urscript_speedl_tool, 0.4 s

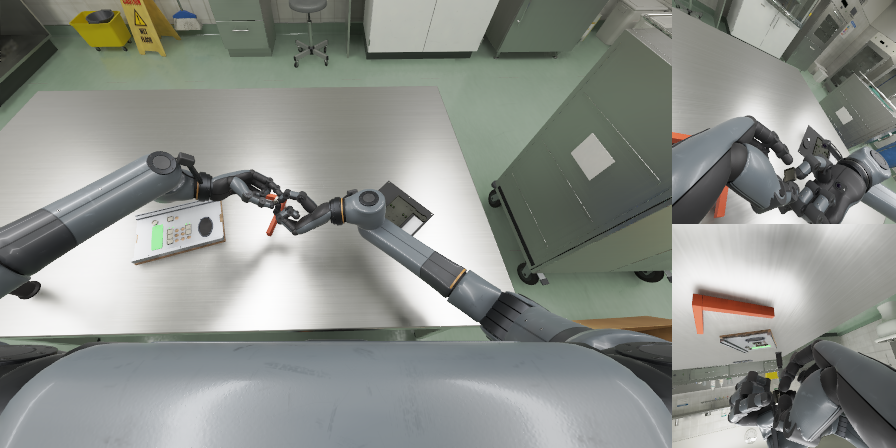R -143 491 346, -86 -34 38, -51 66 -55, 0, tips 17 36 108, 25 56 109, 6 45 63, -14 43 56. L -152 493 355, 86 34 -38, -27 -34 -90, 11, tips 17 -27 124, 25 -66 125, 6 -44 75, -13 -40 66. Base. Head 0 60. Camera 649, 0 87 50, 100 0 0

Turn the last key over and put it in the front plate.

speedl(in_tool([0.000, 0.000, 0.000, 0.00, 0.00, 0.00]), a=5) # right
rq_move(255) # right
set_thumb([0.000, 0.000, 0.000]) # right
set_index([0.000, 0.000, 0.000]) # right
set_middle([0.000, 0.000, 0.000]) # right
set_ring([0.000, 0.000, 0.000]) # right
speedl(in_tool([-0.001, 0.000, 0.003, 0.00, 0.00, 0.00]), a=5) # left
rq_move(244) # left
set_thumb([0.000, -0.013, 0.000]) # left
set_index([-0.002, 0.018, 0.000]) # left
set_middle([0.000, 0.000, 0.000]) # left
set_ring([0.000, 0.000, 0.000]) # left
set_base([0.000, 0.000, 0.000])
set_head([0.00, 0.00])
